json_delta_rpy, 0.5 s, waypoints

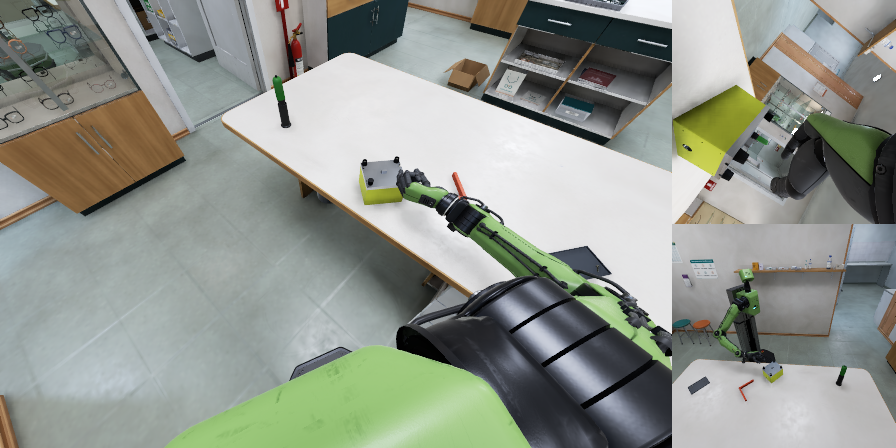R 526 -428 919, 96 -28 0, 28 96 1, 17, tips 15 24 124, 15 70 125, 7 43 74, -10 40 66. Base. Head -22 56. Camera 116 -27 1435, 52 -21 -83, -38 -93 0

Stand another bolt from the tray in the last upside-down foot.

{"arm": {"position": {"x": -0.4, "y": 1.3, "z": 2.5}, "rotation": {"roll": 0.0, "pitch": 0.0, "yaw": 0.8}, "grip": 0.08, "thumb": {"thumb_x": 2.0, "thumb_y": 10.0, "thumb_z": -6.0}, "index": {"index_x": 0.0, "index_y": -7.0, "index_z": 1.0}, "middle": {"middle_x": 0.0, "middle_y": 0.1, "middle_z": 0.2}, "ring": {"ring_x": 0.0, "ring_y": 0.0, "ring_z": 0.1}}, "base": {"forward": -0.1, "left": 0.0, "turn_left": 0.0}, "head": {"pan": 0.0, "tilt": -0.2}}
